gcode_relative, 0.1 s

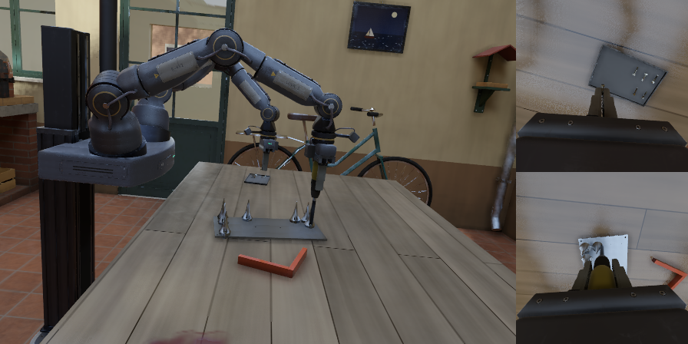R 651 -183 144, 0 0 -100, 17 -99 0, 35. L 503 307 67, -1 -7 -100, -18 98 -7, 2. Base. Camera 482 -1251 415, 0 97 -23, 100 2 9

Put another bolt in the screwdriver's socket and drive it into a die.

T1 G91 G1 X0.0 Y0.0 Z0.0 A0.0 B0.0 C0.0 S0.3
T2 G91 G1 X-2.9 Y-23.1 Z5.1 A-2.5 B1.4 C6.8 S0.4
